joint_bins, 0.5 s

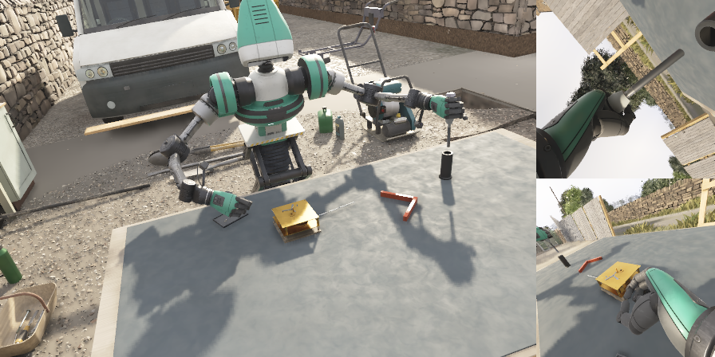R joints 34 55 -26 82 123 -62 -16, 524 -232 853, -26 79 -56, 92 38 10, 0, tips 18 35 104, 20 53 104, 6 43 72, -10 40 65, -21 39 58. L joints 1 61 18 103 3 -25 -33, 588 589 1029, 57 82 0, -82 57 0, 0, tips 35 -65 102, 20 -37 68, 6 -37 68, -9 -32 65, -21 -31 62. Torso joints 204. Base. Camera 1678 -369 1563, -87 16 -47, 26 96 -14

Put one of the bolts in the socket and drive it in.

140 122 127 112 123 88 79 7 127 121 133 125 140 136 128 128 130 128 128 130 128 128 130 128 128 128 128 128 128 128 0 128 128 128 128 128 128 128 128 128 128 128 128 128 128 128 128 128 128 128
